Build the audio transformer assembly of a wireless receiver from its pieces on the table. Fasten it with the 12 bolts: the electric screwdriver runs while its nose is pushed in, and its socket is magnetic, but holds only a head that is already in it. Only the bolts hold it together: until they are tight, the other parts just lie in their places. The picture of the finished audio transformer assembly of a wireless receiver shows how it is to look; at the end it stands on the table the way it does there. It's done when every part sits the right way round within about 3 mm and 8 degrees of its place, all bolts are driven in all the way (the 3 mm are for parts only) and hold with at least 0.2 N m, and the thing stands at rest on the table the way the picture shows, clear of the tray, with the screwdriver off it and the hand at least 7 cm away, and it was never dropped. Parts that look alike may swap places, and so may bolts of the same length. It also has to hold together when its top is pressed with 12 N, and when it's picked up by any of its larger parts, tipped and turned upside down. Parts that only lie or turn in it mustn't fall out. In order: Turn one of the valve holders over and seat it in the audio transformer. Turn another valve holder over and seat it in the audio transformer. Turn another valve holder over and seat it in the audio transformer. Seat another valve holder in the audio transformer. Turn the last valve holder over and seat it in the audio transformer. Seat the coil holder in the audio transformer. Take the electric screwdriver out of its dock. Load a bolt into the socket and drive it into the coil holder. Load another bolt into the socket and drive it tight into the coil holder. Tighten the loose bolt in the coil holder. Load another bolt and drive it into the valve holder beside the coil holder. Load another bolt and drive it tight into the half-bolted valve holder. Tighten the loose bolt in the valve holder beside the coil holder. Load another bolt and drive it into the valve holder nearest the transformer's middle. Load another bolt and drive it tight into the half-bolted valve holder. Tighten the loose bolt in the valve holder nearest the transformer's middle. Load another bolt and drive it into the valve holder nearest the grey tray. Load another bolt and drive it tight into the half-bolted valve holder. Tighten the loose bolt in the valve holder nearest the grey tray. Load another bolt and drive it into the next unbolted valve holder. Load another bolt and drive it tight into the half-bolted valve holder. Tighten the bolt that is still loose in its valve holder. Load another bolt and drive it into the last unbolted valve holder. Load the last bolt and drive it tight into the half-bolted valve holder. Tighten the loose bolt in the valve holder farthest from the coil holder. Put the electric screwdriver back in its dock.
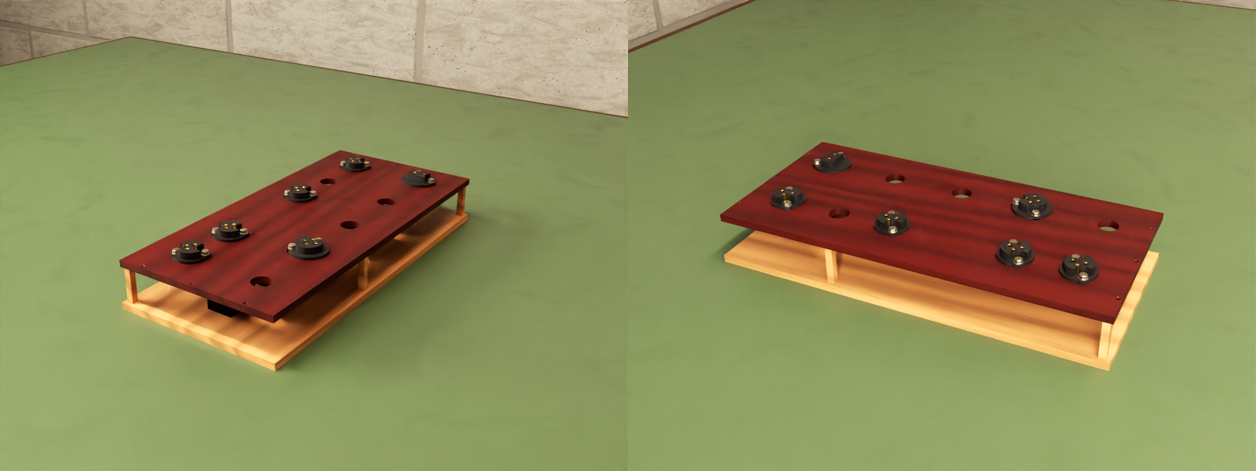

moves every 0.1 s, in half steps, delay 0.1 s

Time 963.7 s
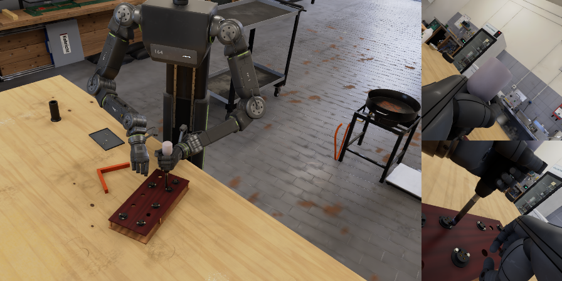C535 R456735527507597475528475407003t514528591i515551592m505537562r492534556l482532550e400695618 L464707517404493471471512595000t529446587i516469559m505471559r493474555l482475553e555695594

hold
hold
Li502491488
hold
Ll500492485
Lt499498499
Lt500499500
hold
Lt499499499
hold
Li501491488
Lt499498499
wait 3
Lm499492490
Lt499497499
hold
Lt499497498
Lt498496498
Lm500492490
Lt498496498
L499498503t499498499
Li501491488
L499500503t500499499
Ll501491484
L501498502t499498498
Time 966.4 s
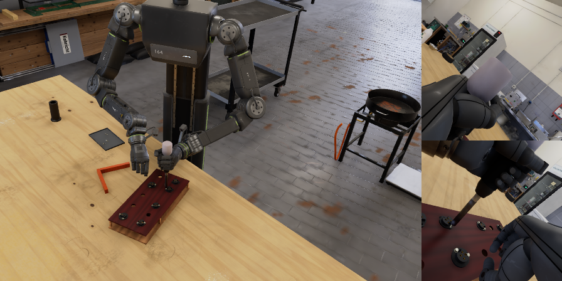C535 R456735527507597475528475407003t514528591i515551592m505537562r492534556l482532550e400695618 L464707517404493471471512595000t530447587i517470558m504471559r493474555l482475553e555695594

hold
L499498503t499497498
hold
L498498505
Lt499497499l500492485
L502498504
Lt498496498l499492485
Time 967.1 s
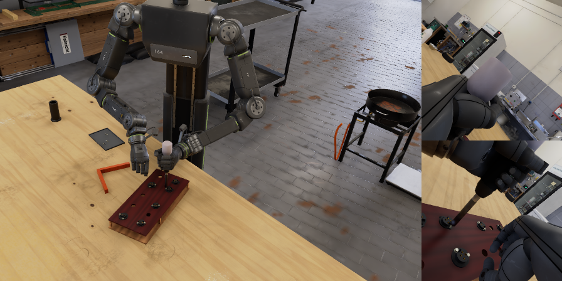C535 R456735527507597475528475407003t514528591i515551592m505537562r492534556l482532550e400695618 L464707517404493471471512595000t530446586i517469558m504471559r493474555l483475553e555695594

L503500501l500492485
L502500499
L500500500l500492485
hold
hold
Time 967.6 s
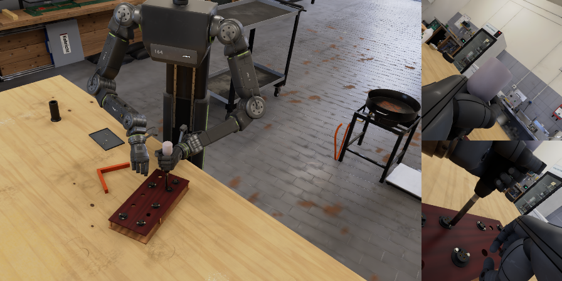C535 R456735527507597475528474407003t514528591i515551592m505537562r492534556l482532550e400695618 L464707517404493471471512595000t529446586i517469558m504471559r493474555l482475553e556695594

Lt499495497
hold
hold
L499498503
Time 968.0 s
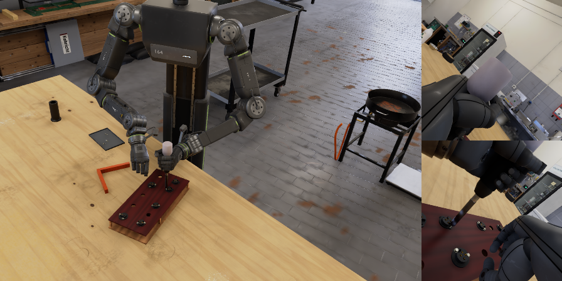C535 R456735527507597475528474407003t514528591i515551592m505537562r492534556l482532550e400695618 L464707517404493471471512595000t529446586i517469559m504471559r493474555l482475553e555695594

L499498503
Lt498495497m500492490
hold
hold
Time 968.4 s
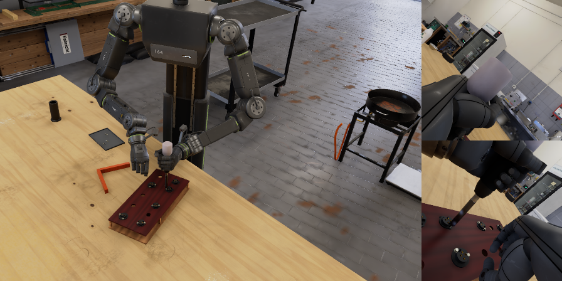C535 R456735527507597476528475407003t514528591i515551592m505537562r492534556l482532550e400695618 L464707517404493471471512595000t529445586i517469559m505471559r493474555l482475553e555695594

hold
hold
hold
hold
Lt498495496
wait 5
Ll499492485
hold
Lt499495498
hold
L501498502l500492485
Lm500492489
L503500501i502491488
L503502501
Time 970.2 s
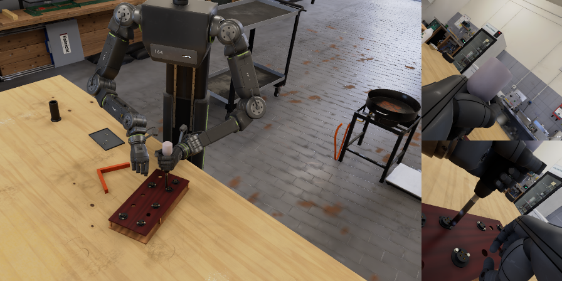C535 R456735527507597475528475407003t514528591i515551592m505537562r492534556l482532550e400695618 L464707517404493471471512595000t529445586i516469559m505471559r493474555l482475553e556695594

L501506502t498495496
L499506503t499498498
L497506504t499499499m500492490
L496506502
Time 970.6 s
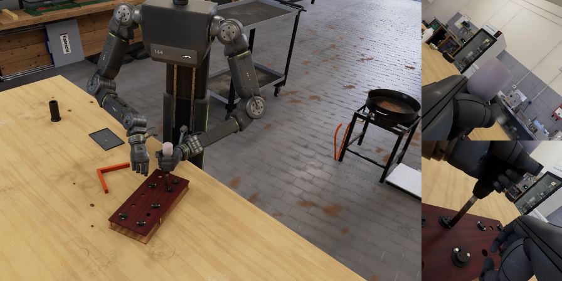C535 R456735527507597475528475407003t514528591i515551592m505537562r492534556l482532550e400695618 L464708517404493471471512595000t529445586i517469559m505471558r493474555l482475553e555695593

L495506503t499499499
Li501491488
L499504503
hold
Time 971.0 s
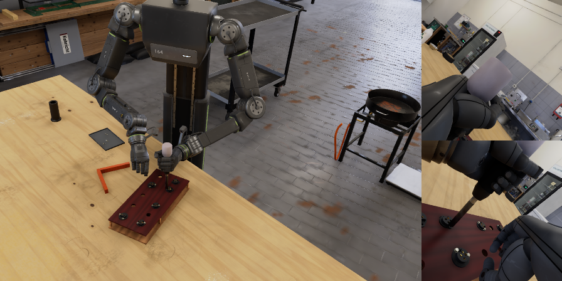C535 R456735527507597475528474407003t514528591i515551592m505537562r492534556l482532550e400695618 L464709517404494471471513595000t529447586i517470558m505471558r493474555l482475553e555695593

L502502504
hold
L499502503
L497502504t499498499
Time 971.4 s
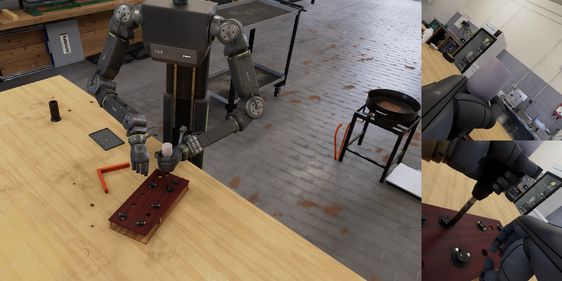C535 R456735527507597475528474407003t514528591i515551592m505537562r492534556l482532550e400695618 L464709517404494471471512595000t529447586i517470558m505471558r493474555l482475553e555695593

Lt499497499l500491485
hold
L499504503m499492490
Lt499497499
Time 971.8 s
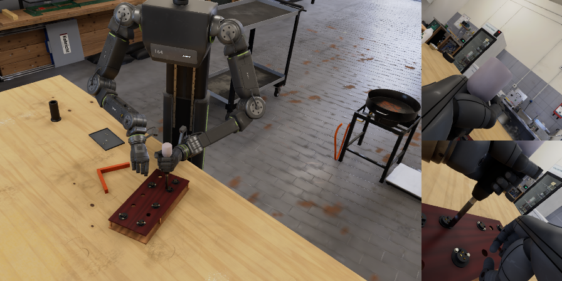C535 R456735527507597475528474407003t514528591i515551592m505537562r492534556l482532550e400695618 L464709517404494471471513595000t530447586i517470558m505471558r493474555l482475553e555695593

Lr498491489
Lt499498499
Li501491488
hold
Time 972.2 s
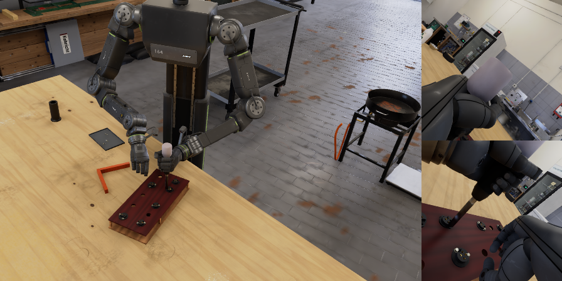C535 R456735527507597475528474407003t514528591i515551592m505537562r492534556l482532550e400695618 L464709517404494471471513595000t530447587i517470558m504471558r492475555l482475553e555695593

Lt499497498
hold
hold
Lt498497498l500492485
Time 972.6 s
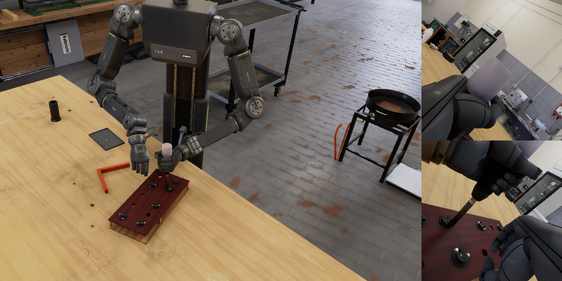C535 R456735527507597475528474407003t514528591i515551592m505537562r492534556l482532550e400695618 L464709517404494471471513595000t530447586i517470558m504471558r492475555l482475553e555695593

Lt498496497
hold
hold
Lr499490489
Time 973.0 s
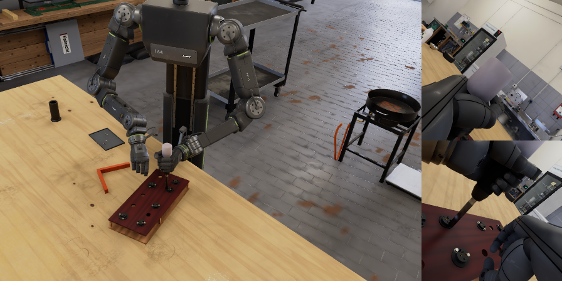C535 R456735527507597475528474407003t514528591i515551592m505537562r492534556l482532550e400695618 L464709517404494471471513595000t529446586i517470558m504471558r492475555l482475553e555695593

Lm500491491
Lt499496498
L501500502
L501498502
L502496504
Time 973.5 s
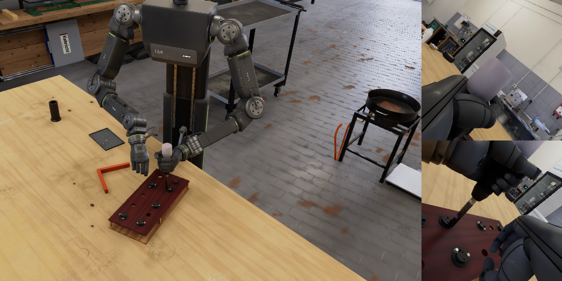C535 R456735527507597475528474407003t514528591i515551592m505537562r492534556l482532550e400695618 L464709517404494471471513595000t529446586i517469558m505471559r492474555l482475553e555695593

L502494504t498495497m500492490
L502492504
L501490502
L501488502
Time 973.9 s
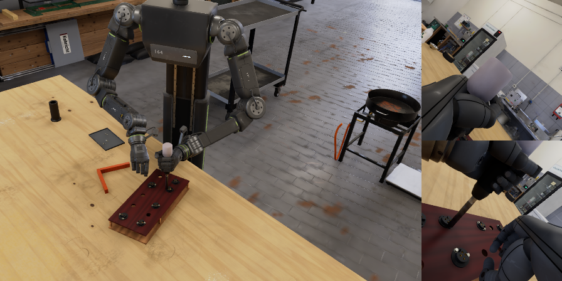C535 R456736527507597476528475407003t514528591i515551592m505537562r492534556l482532550e400695618 L464709517404494471471512595000t529445586i517469558m505471559r492474555l482475553e555695594

hold
L499492503
Ll499492485
hold
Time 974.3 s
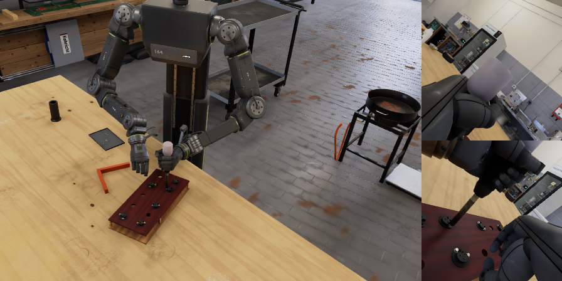C535 R456735527507597475528475407003t514528591i515551592m505537562r492534556l482532550e400695618 L464707517404493471471512595000t529445586i517469558m505471559r492474555l482475553e556695594

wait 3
Ll500492485
Lr499490489
hold
Lt499495497
hold
hold
L501494502
L501486502
L501478502
L503474501
